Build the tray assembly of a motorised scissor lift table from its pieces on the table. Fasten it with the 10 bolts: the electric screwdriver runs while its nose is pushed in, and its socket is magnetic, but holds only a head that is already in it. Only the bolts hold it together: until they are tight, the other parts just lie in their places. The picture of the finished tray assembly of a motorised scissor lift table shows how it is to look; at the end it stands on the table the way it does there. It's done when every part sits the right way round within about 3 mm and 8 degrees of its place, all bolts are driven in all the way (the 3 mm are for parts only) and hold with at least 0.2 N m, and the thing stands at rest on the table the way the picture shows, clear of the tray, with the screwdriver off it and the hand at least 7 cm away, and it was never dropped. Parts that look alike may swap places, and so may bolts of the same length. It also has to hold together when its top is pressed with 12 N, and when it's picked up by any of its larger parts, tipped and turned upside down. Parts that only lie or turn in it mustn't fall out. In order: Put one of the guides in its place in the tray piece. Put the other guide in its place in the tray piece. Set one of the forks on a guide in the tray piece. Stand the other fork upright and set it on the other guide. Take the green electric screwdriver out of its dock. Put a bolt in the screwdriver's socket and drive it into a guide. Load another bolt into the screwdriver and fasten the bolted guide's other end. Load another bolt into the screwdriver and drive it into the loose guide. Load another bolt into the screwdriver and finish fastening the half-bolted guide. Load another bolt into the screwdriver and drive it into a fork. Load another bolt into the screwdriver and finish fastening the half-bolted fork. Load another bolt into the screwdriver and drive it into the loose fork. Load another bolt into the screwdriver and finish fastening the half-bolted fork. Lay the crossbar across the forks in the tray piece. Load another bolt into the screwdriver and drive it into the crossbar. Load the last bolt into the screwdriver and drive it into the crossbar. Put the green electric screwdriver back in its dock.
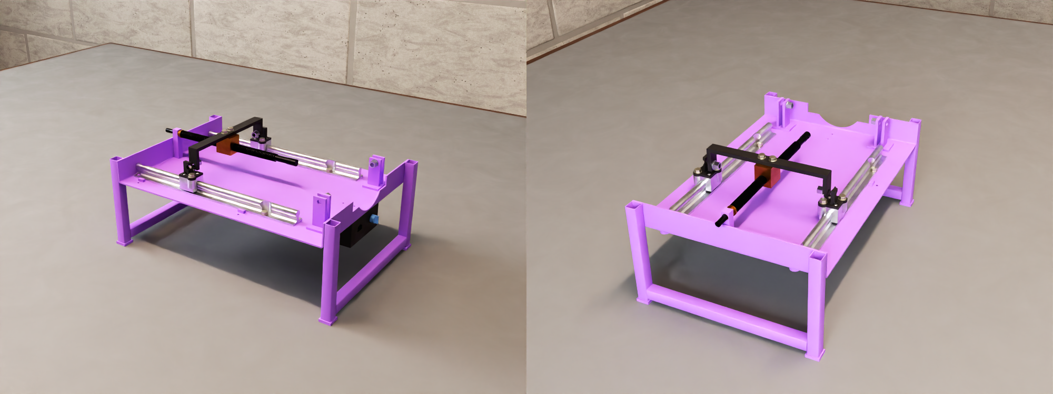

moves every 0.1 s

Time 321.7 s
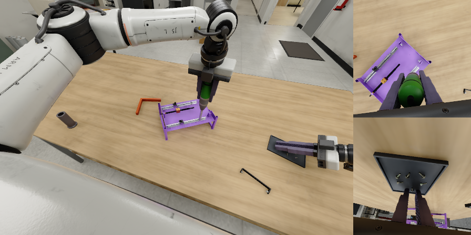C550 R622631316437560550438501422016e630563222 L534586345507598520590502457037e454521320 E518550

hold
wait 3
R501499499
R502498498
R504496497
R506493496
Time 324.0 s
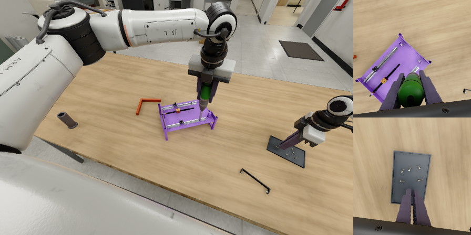C550 R626629314496600504438501421006e629547238 L534587345507598520590502457037e454522320 E518550

R501500499498500498500
hold
hold
hold
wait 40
R500502500500499500500 L500501500
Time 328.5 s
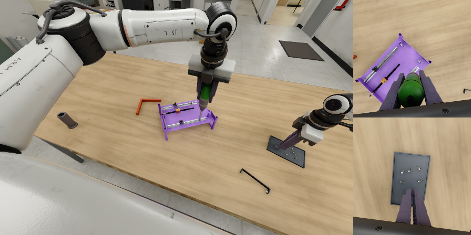C550 R626629313499600501438500421006e628547239 L534587345507598520590502457037e454522320 E518550

R500504501500497500500 L500502500
R501507501500495500500 L500504500
R501510501500494500500 L499506501
R501510501500495500500 L499506501
R500509501
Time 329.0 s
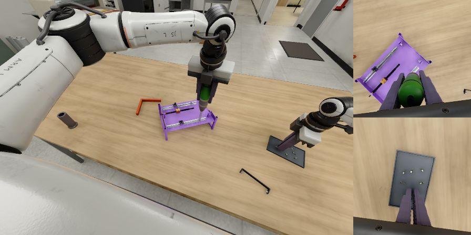C550 R626633314499600501444500417006e627549241 L534588345508598520590502457037e454522320 E518550

R500506501 L500505500
R500504501
hold
R500501500
R501501500500500500494
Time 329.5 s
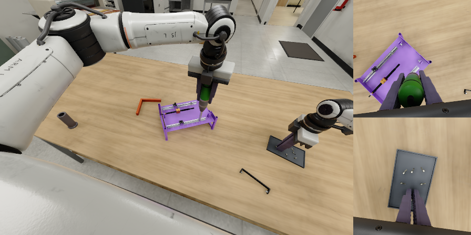C550 R626635314499600501445500416006e627550241 L534588345508598520590502457037e454523320 E518550

hold
L500505500
R500501500
hold
hold
